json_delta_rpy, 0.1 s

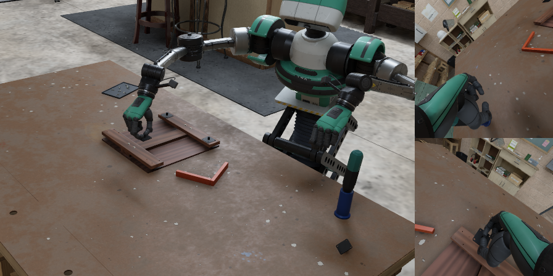R 741 -283 854, 2 20 -98, 100 -7 0, 0, tips 18 35 106, 19 54 108, 6 44 66, -10 42 59, -21 41 53. L 572 261 934, 1 0 -100, -97 26 -1, 9, tips 18 -30 107, 18 -64 107, 6 -44 74, -10 -40 66, -22 -39 59. Base. Camera 1988 741 1714, -75 -47 -47, -55 83 5

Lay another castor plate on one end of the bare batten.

{"right": {"position": {"x": 1.0, "y": -0.5, "z": -10.1}}, "left": {"grip": 0.10}}
